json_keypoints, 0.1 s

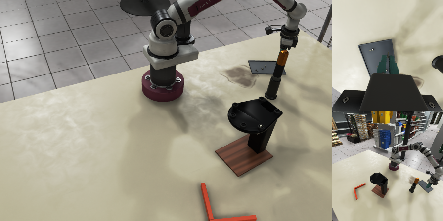R 99 499 45, -2 -1 -100, 76 -65 0, 6. Camera 937 -445 871, -65 32 -69, 42 91 2
{"arm": {"points": [101.2, 500.5, 164.9, 89.1, 507.1, 45.0, 109.1, 490.2, 44.9]}}

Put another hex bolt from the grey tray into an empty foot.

{"arm": {"points": [136.1, 500.8, 187.6, 121.2, 498.4, 67.9, 143.8, 486.8, 68.0]}}
